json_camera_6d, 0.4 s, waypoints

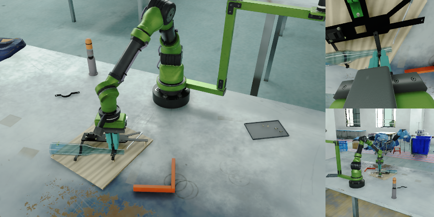R -170 124 1045, 0 80 60, 100 5 -5, 9. Camera 787, 0 -80 -60
{"arm": {"position": [-0.170, 0.124, 1.045], "rotation": [0.071, -0.595, 0.801, 0.997, 0.046, -0.054], "gripper": 0.009}}

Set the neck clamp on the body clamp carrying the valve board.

{"arm": {"position": [-0.170, 0.131, 1.052], "rotation": [0.072, -0.594, 0.801, 0.997, 0.047, -0.055], "gripper": 0.007}}
